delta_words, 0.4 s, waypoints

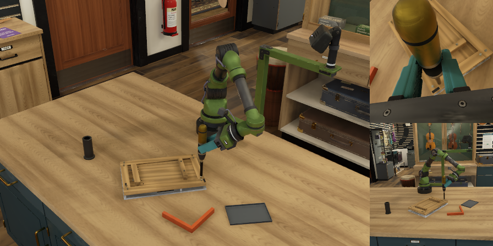R 71 871 1340, -79 57 22, 26 0 96, 31. Camera 1051, 0 50 87, 100 0 0

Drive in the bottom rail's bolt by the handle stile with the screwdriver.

R down 6 away 1 tipaway 0 close 31
